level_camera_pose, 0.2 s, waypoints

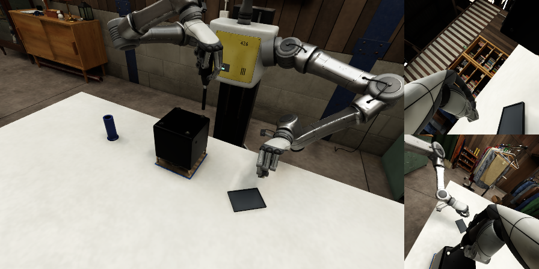R 33 243 622, 0 100 1, 71 0 -71, 27, tips 15 27 134, 26 69 135, 7 70 135, -12 47 60. L 223 489 423, -25 71 -66, 56 66 50, 0, tips 19 -44 122, 20 -56 123, 7 -48 70, -11 -46 62. Base. Camera 599, 4 62 79, 100 -7 0
R508561405500600501571500429027t500500500i500500500m500500500r500500500 L556622356475571434556566550000t500500500i500500500m500500500r500500500 B500500500

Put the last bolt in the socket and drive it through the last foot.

R510557403500600501570501428012t497530490i497487496m499486495 L552623358472564428570565531000t500495499i500503498
